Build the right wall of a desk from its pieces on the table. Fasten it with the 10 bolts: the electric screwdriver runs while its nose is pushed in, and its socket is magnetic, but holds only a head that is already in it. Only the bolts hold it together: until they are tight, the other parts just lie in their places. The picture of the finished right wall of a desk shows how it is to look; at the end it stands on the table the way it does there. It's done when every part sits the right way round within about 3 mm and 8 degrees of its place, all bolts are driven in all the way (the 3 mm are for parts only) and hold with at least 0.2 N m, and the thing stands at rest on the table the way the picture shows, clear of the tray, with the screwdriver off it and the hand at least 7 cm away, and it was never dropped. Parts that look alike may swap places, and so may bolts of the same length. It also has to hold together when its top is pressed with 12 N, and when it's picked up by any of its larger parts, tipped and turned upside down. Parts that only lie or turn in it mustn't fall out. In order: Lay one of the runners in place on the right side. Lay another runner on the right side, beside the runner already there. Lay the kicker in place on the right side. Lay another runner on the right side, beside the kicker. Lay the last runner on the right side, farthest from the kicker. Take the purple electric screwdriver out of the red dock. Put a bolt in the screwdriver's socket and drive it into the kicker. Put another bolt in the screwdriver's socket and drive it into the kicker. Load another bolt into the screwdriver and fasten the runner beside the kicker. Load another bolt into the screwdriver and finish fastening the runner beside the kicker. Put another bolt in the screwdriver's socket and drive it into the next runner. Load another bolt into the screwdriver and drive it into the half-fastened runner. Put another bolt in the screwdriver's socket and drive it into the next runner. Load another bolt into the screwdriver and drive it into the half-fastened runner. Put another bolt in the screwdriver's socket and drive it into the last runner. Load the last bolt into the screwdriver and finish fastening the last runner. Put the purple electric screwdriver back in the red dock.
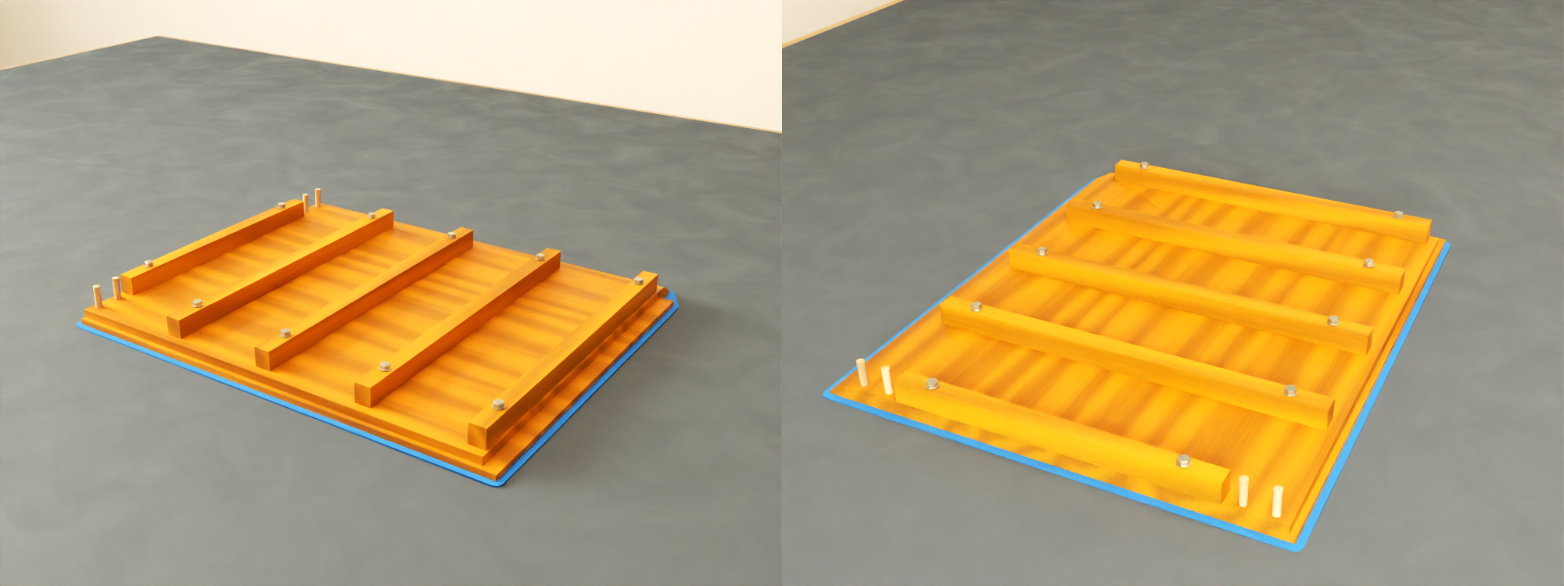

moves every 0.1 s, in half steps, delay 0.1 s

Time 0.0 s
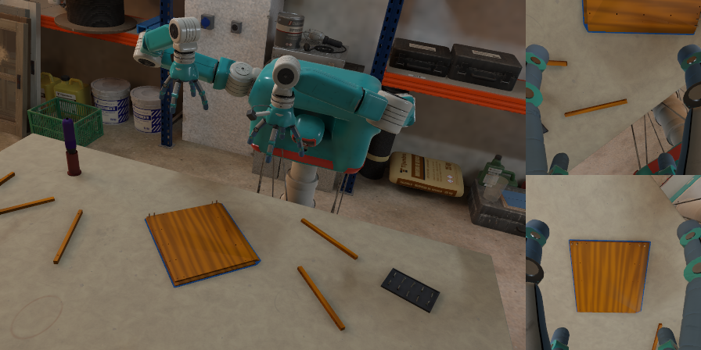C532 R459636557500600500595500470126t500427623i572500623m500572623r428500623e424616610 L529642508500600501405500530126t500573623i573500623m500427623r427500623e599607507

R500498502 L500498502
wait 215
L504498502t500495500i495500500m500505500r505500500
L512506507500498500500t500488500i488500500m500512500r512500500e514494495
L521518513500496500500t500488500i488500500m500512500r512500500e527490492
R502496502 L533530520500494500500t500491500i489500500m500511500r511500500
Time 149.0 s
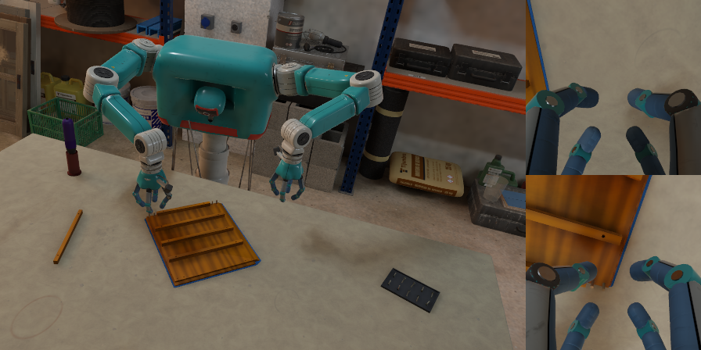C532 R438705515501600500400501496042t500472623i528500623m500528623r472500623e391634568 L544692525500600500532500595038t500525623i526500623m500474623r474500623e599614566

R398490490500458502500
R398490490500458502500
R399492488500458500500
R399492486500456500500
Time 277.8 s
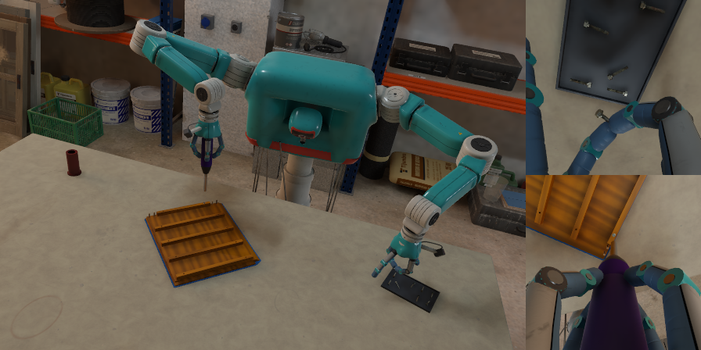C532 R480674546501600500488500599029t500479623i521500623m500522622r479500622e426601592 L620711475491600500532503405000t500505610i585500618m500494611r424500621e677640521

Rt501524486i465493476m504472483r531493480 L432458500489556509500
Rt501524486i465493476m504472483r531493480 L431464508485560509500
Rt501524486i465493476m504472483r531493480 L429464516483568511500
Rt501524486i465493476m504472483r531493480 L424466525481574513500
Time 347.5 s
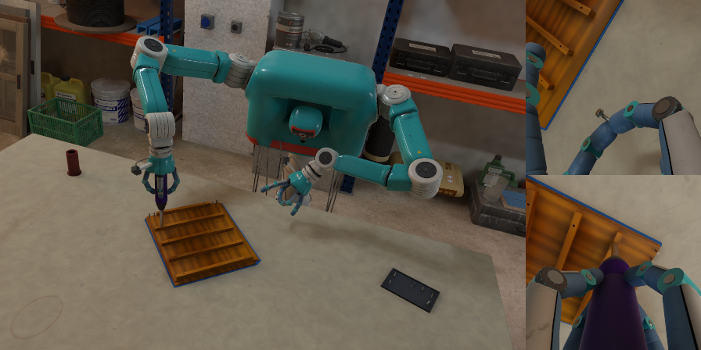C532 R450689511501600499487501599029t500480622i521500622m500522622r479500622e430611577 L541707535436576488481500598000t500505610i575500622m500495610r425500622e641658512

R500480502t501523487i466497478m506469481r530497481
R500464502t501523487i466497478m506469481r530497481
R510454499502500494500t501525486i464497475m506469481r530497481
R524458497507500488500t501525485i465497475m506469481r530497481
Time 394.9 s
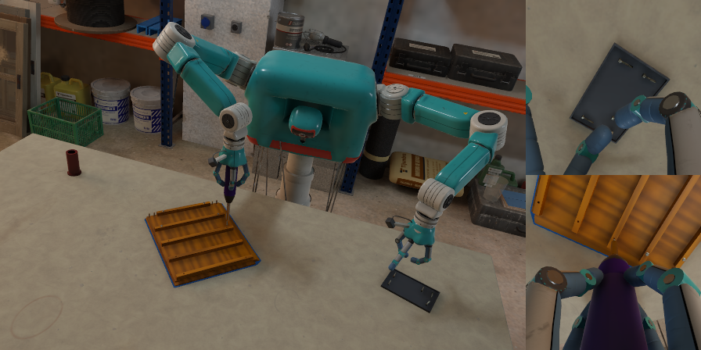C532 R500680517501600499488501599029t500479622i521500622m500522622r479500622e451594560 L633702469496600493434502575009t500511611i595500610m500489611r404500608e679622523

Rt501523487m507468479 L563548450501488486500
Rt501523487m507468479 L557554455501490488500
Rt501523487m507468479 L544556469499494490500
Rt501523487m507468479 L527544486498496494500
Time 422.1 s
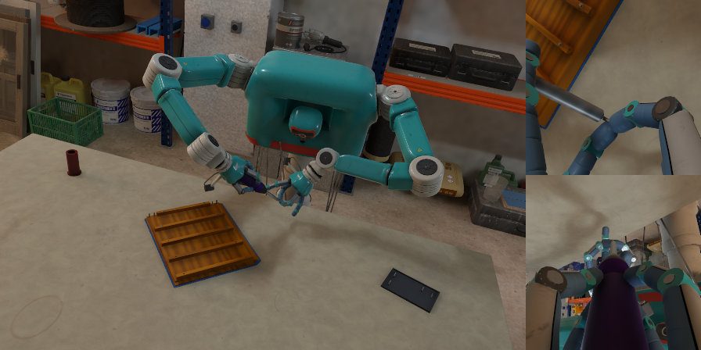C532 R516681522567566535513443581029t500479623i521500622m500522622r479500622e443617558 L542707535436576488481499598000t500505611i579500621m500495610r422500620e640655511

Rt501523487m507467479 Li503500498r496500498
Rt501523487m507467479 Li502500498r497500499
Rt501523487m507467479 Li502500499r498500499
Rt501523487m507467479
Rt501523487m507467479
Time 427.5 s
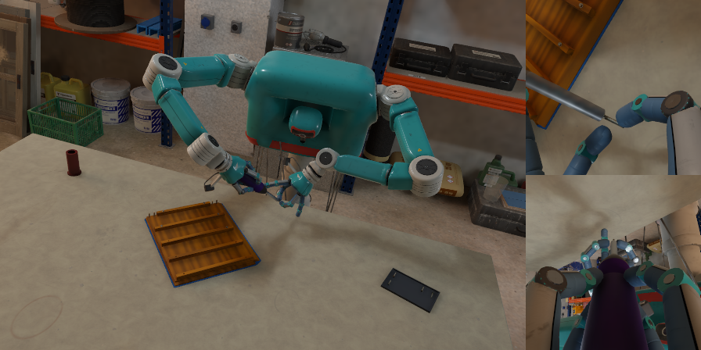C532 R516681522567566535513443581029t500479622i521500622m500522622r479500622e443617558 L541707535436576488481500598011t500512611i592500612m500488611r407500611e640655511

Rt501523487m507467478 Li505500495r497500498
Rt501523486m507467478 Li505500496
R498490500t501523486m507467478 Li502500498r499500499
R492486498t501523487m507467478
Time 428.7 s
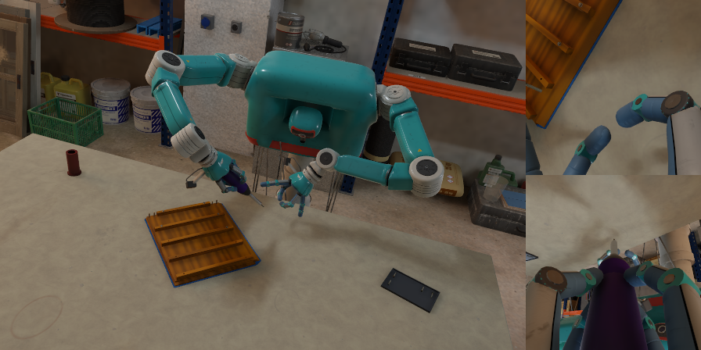C532 R499673507555578529513458590029t500479622i521500622m500522622r479500622e446612557 L543708535436576488481500598010t500512611i596500609m500488611r404500609e642656511

R411494480468480532500t501523486m507467478 L549490491506494494500t500495497i495500504m500507495r505500504
R411496480468478532500t501523487m507467478 L556462469511490491500t500501502i502500499m500498502r499500499
R413496479470478532500t501523487m507467478e495472516 L555450457513488491500t500502503
R415494479474478534500t501523487m507467478 L553454457513488491500
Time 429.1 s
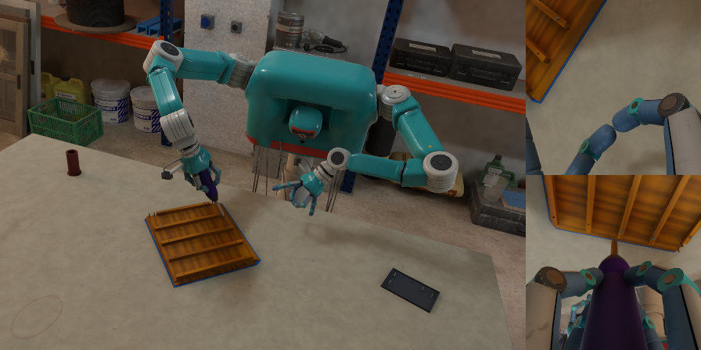C532 R479674502531594516505482598029t500479622i521500622m500522622r479500622e443606561 L554703530441580489474494596006t500510611i595500609m500491610r406500610e652647511

R415492479476476537500t501523487m507467478 L557462457513486489500e548426505
R415494481476476535500t501523487m507467478 L561468454515486487500
R433506488482480527500t501523487m507467478 L569476446515484485500
R456518491489488519500t501523487m507467478 L578484441517482483500
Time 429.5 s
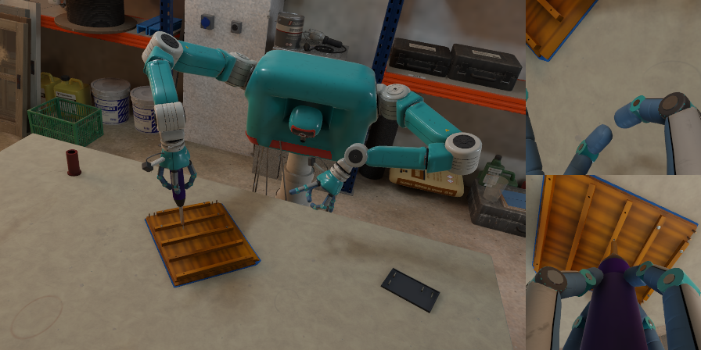C532 R461675497506600502490498599029t500479622i521500622m500522622r479500622e442602564 L568696519450586492463487592008t500511611i596500609m500489611r404500609e664631513

R480520495493494510500t501523487m507467478 L582488437517480483500
R494516498t501523486m507467478 L582492435517480483500
R500508502t501523487m507467478 L580498435517480481500
R502502502t501523487m507467478 L582502435515478481500
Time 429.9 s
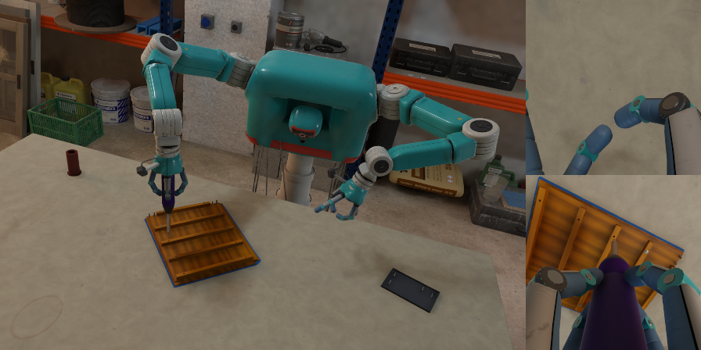C532 R458679496502600500487501599029t500479622i521500622m500522622r479500622e442604564 L586695505462593497447481583008t500511611i596500609m500489611r404500609e674624519

Rt501523487i465500475m507467478 L584506435513478481500
Rt501523487m507467478 L584510435511478481500
Rt501523487m507467478 L578516439511480483500e508494506
Rt501523487m507467478 L574522442511480483500
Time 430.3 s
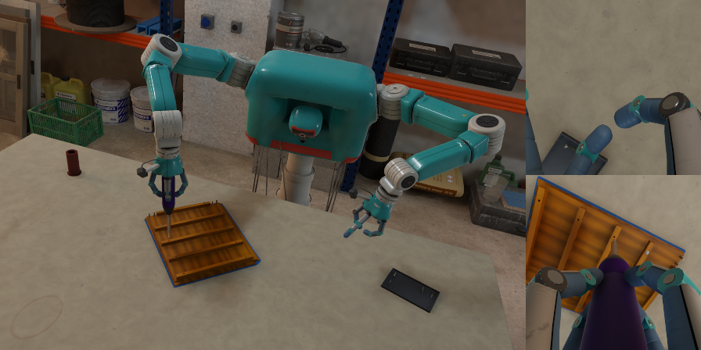C532 R458680496502600500488501599029t500479622i521500622m500522622r479500622e442605564 L604698491475597502432482571008t500511611i596500609m500489611r404500609e678622522

Rt501523487m507467478 L565526448509482485500
Rt501523487m507467478 L559530454507484486500
Rt501523487m507467478 L557544457505486486500
R500496502t501523487m507467478 L557554457505486486500
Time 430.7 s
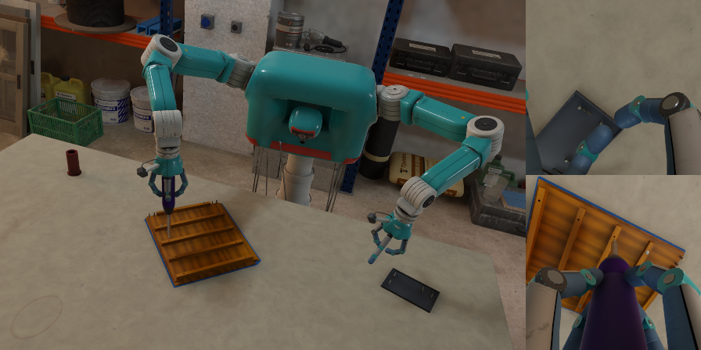C532 R458679496502600500488501599029t500479622i521500622m500522622r479500622e442605564 L618706480485599505422485561008t500511611i596500609m500489611r404500609e677625521

Rt501523487m507467478 L546558467503488488500
Rt501523487m507467478 L531556478502490492500
Rt501523487m507467478 L515542491
Rt501523487m507467478 L504526498
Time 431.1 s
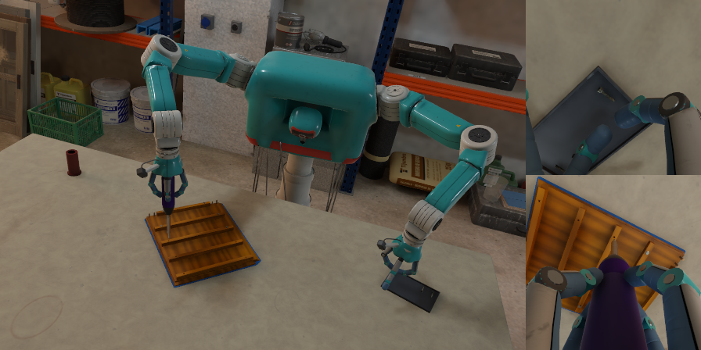C532 R458680496502600500488500599029t500479622i521500622m500522622r479500622e442605564 L625718475491599507417488555008t500511611i596500609m500489611r404500609e674632519

Rt501523487m507467478 L500510502
Rt501523487m507467478
Rt501523487m507467478
Rt501523487m507467478
Rt501523487m507467478
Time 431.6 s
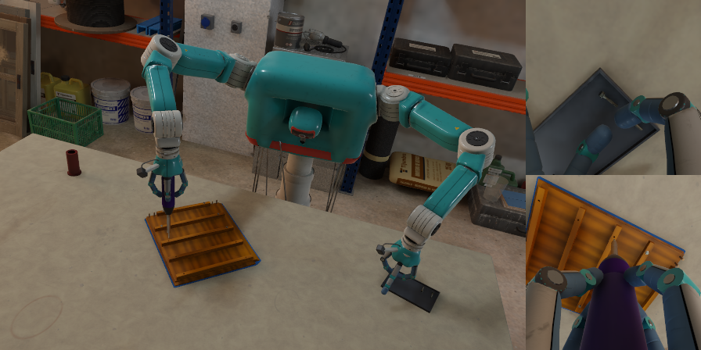C532 R458680496502600500488500599029t500479622i521500622m500522622r479500622e442605564 L625720475491599507417489555008t500511611i596500609m500489611r404500609e673633519

Rt501523487m507467478
Rt501523487m507467478
Rt501523487m507467478
Rt501523487m507467478
Rt501523487m507467478
Rt501523487m507467478 L502498502
Rt501523487m507467478
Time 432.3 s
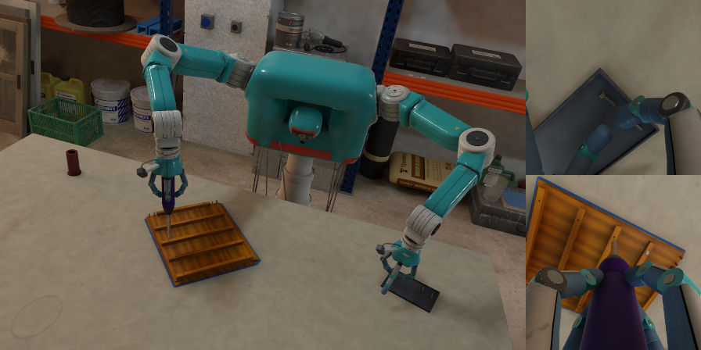C532 R458680496502600500488500599029t500479622i521500622m500522622r479500622e442605564 L625720475491599507417488555008t500511611i596500609m500489611r404500609e674633519

Rt501523487m507467478
Rt501523487m507467478
Rt501523487m507467478
Rt501523487m507467478
Rt501523487m507467478
Rt501523487m507467478
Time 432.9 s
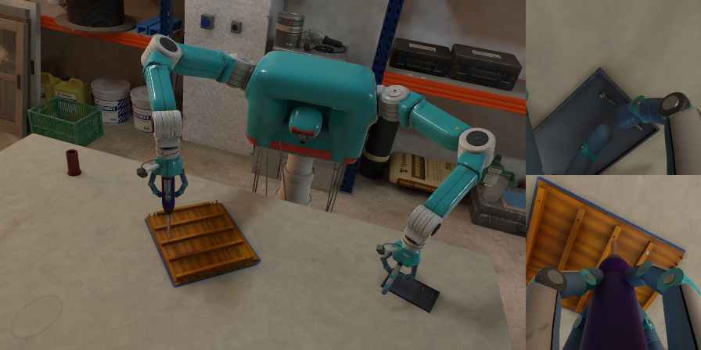C532 R458680496502600500488500599029t500479622i521500622m500522622r479500622e442605564 L625720475491599507417489555008t500511611i596500609m500489611r404500609e674633519

Rt501523487m507467478
Rt501523487m507467478
Rt501523487m507467478
Rt501523487m507467478
Rt501523487m507467478
Rt501523487m507467478
Rt501523487m507467478
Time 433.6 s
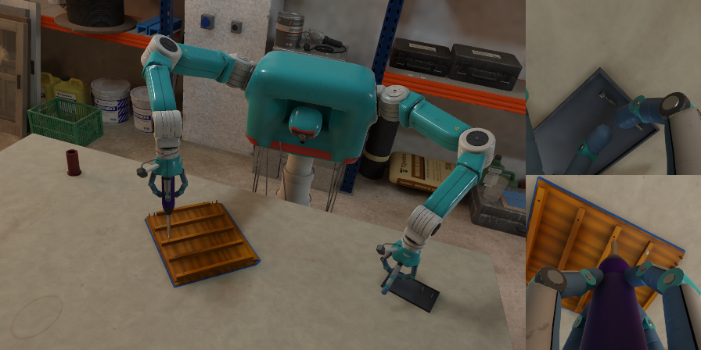C532 R458680496502600500488500599029t500479622i521500622m500522622r479500622e442605564 L625720475491599507417489555008t500511611i596500609m500489611r404500609e674633519

Rt501523487m507467478
Rt501523487m507467478
Rt501523487m506467478
Rt501523487m506467478
Rt501523487m506467478
R500496502t501523487m506467478 L500500502
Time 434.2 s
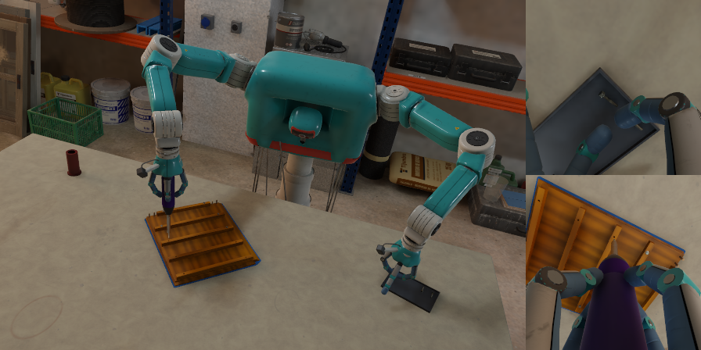C532 R458680496502600500488500599029t500479622i521500622m500522622r479500622e442605564 L625720475491599507417488555008t500511611i596500609m500489611r404500609e674633519

R500502500t501523487m506467478 L500504502
R500504500t501523487m506467478 L500512502
R500504500t501523487m506467478 L500522500500498500500
R500502500t501523487m506467478 L500526502
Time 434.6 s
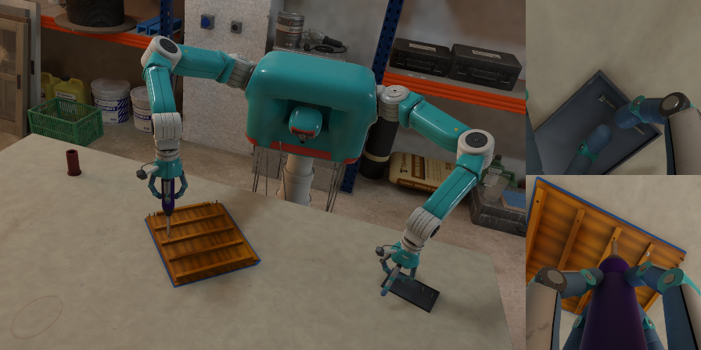C532 R458681495502600500488500599029t500479622i521500622m500522622r479500622e442606563 L625723474491599507417488555008t500511611i596500609m500489611r404500609e673635518

R500500500t501523487m506467478 L502522502
R500498502t501523487m506467478 L502516502500500502500
Rt501523487m506467478 L500512502
R502498502t501523487i465501476m506467478 L500506500
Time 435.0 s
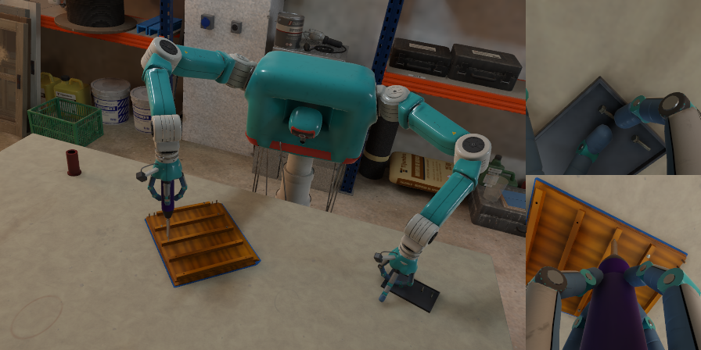C532 R458682495502600500487500599029t500479622i521500622m500522622r479500622e442606563 L625728475490599507417488554008t500511611i596500609m500489611r404500609e672638518

Rt501523487m506467478 L500502500
R500498502t501523487m506467478 Lt500501500
R500498502t501523487m506467478 L500502502
Rt501523487m506467478r530501482
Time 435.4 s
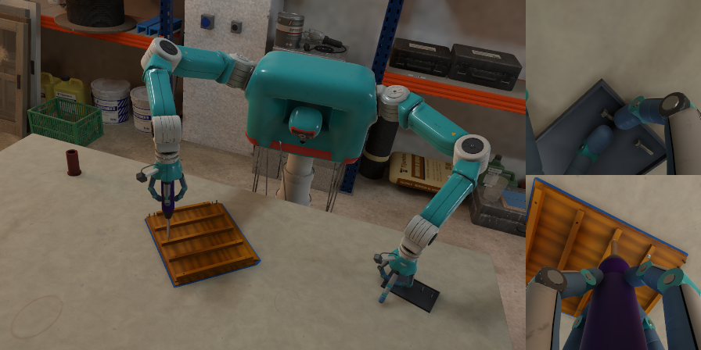C532 R458683495502600500488500599029t500479622i521500622m500522622r479500622e442607563 L625728474490599507417488554007t500511610i596500609m500490610r404500609e672638518

R502496502t501523487m506467478r530501482
Rt501523487m506467478 Lm500498502
Rt501523487i465501475m506467478r530501482
Rt501523487m506467478r530501482 Lt500502501
Rt501523487m506467478r530501482 Lm500497502
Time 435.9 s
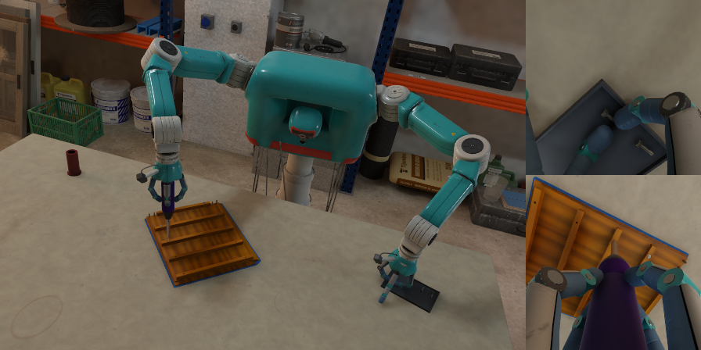C532 R458684495502600500488500599029t500479622i521500622m500522622r479500622e442607563 L625728474490599507417488554007t500511610i596500609m500490610r404500609e672638518

Rt501523487m506467478r530501482 Lt500502502
Rt501523487m506467478r530501482 Lm500497503
R500494502t501523487m506467478r530501482 Lt500498502m500502502
R500498502t501523487m506467478r530501482 Lt500496501m500503501
R500502500t501523487m506467478r530501482 Lt500496501m500504501
R502504500t501523487m506467478r530501482 Lt500495500m500504501
R502504502t501523487m506467478r530501482 Lt500496500m500504501
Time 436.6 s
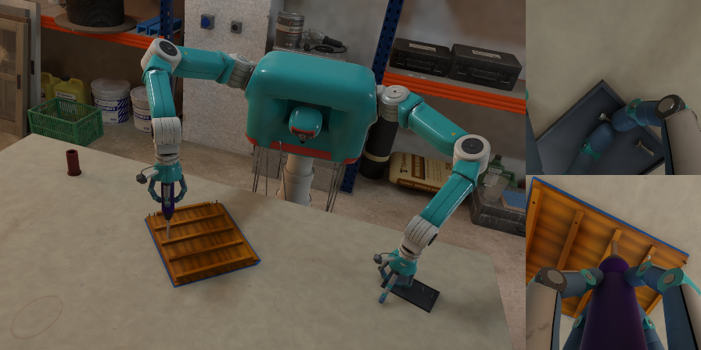C532 R458685495502600500488500599029t500479622i521500622m500522622r479500622e442608562 L625728474490599507417488554000t500506611i596500609m500494610r404500609e672638518

R502504502t501523487m506467478r530501482 L504500502498500498500t500499499m500501499
R500504502t501523487m506467478r530501482 L508500500498500496500t500497497i498500502m500504496r502500502
R500504502t501523487i465501476m506467478r530501482 L512500497496500494500i496500504r503500503
R500506502t501523487i466501477m506467478r530501482 L512496495495500492500i495500504r505500504
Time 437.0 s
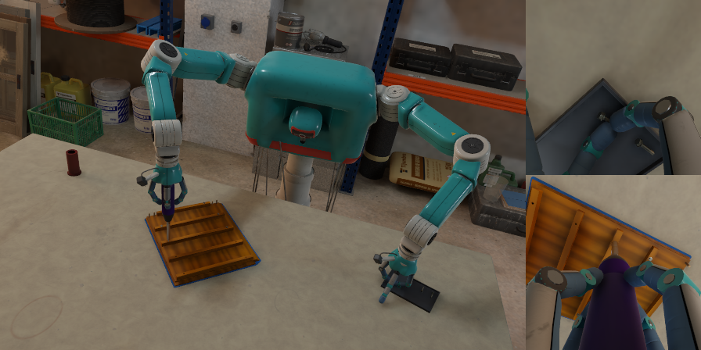C532 R458686495502600499488501599029t500479622i521500622m500522622r479500622e442608562 L626728474492599506417490554000t500506611i595500609m500494610r405500609e672638518

R500508502t501523487i466501477m506467478r530501482 L514496493493500490500i495500504r505500504
R500508502t501523487i466501477m506467479r530501482 L515496491495500490500t500497497i495500504m500505496r505500504
Rt501523487i466501477m506467479r530501482 L510496493497500492500t500496497i495500504m500506496r505500504e492490496
R502506504t501523487i466501477m506467479r530501482 L506496496496500496500t500497498m500505497
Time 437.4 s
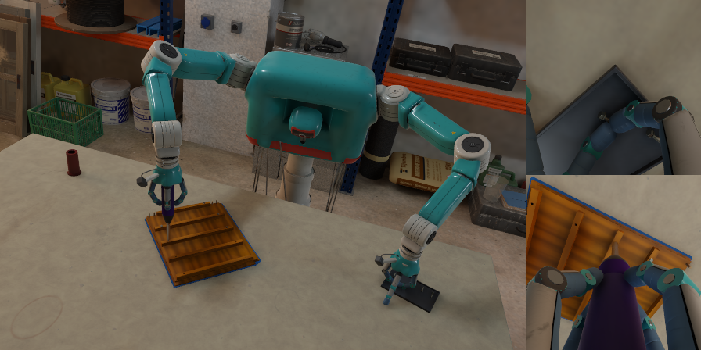C532 R458687495502600499488501599029t500479622i521500622m500522622r479500622e442609562 L629728472499600502416498555000t500506611i590500614m500494610r410500614e671636517

R500506504t501523487i466501477m506467479r530501482 L504496498t500499499i501500499m500502499r500500499
Rt501523487m506467479r530501482 Lt500501500i501500499m500499500r499500499
R498506504t501523487m506467479 Lt500502500i503500497m500497500r498500498
Rt501523487m506467479 Lt500504500i503500498m500496500r497500498
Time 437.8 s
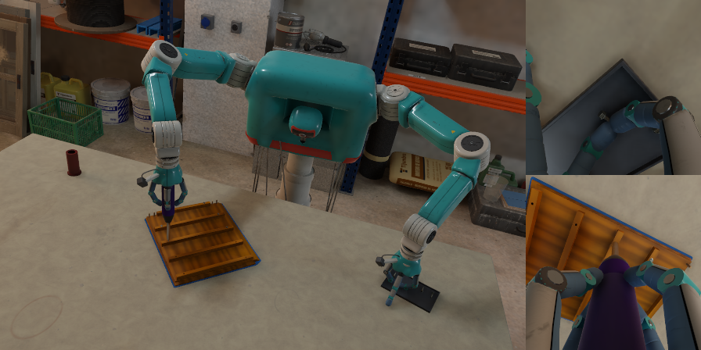C532 R458687495502600499488501599029t500479622i521500622m500522622r479500622e442608562 L629728472500600500416500555000t500506611i588500616m500494610r412500614e671636517

R500506504t501523487m506467479 Lt500504500r498500499
Rt501523487m506467479
Rt501523487m506467479
Rt501523487m506467479 Lt500501500i503500497m500499500r498500498
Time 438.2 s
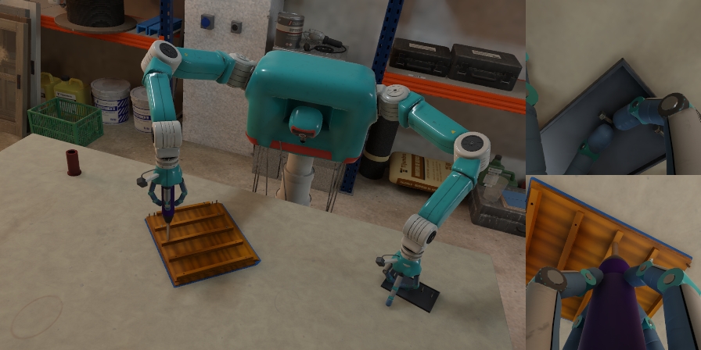C532 R458687495502600499488501599029t500479622i521500622m500522622r479500622e442609562 L630728471500600500416500555006t500510611i590500614m500491610r409500613e671636517

Rt501523487m506467479 L500498502i503500497m500499501r496500497
R500506504t501523487m506467479 L500500502t500496500i506500495m500503501r495500496
Rt501523487m506467479 Lm500504501r496500497
Rt501523487m506467479 L500500500t500496501m500504501
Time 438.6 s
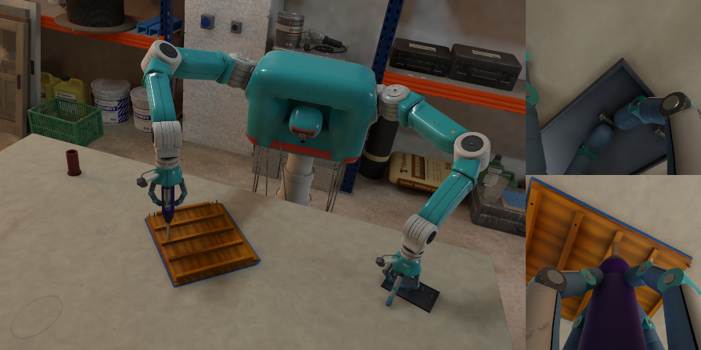C532 R458687495502600499488501599029t500479622i521500622m500522622r479500622e442609562 L630728472500600500416500555004t500509611i592500612m500491611r405500609e671636517

Rt501523487m506467479 Lt500496501m500504501
Rt501523487m506467479 Lt500500499m500501500
R500506502t501523487m506467479 Lt500498498i499500501m500504497r501500501
Rt501523487m506467479 Lt500498497i496500503m500505495r503500503
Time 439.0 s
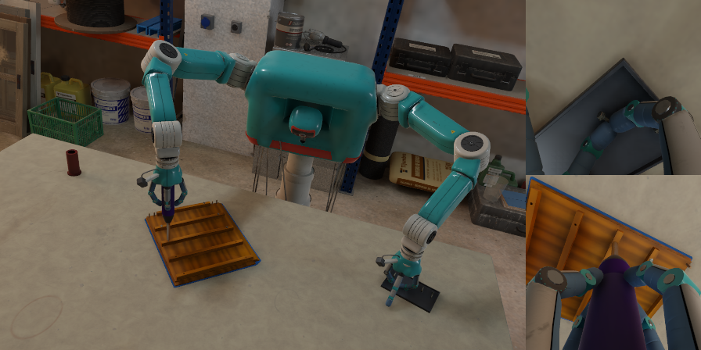C532 R458687495502600499488501599029t500479622i521500622m500522622r479500622e442609562 L630728471500600500416500555000t500506611i596500609m500494611r404500609e671636517

Rt501523487m506467479r530501481 Lt500497498i495500504m500505497r505500504
R500506504t501523487m506467479r530501481 Li496500504m500504498r505500504
Rt501523487m506467479r530501481 Li495500504r504500503
Rt501523487m506467479r530501481 Lr504500503
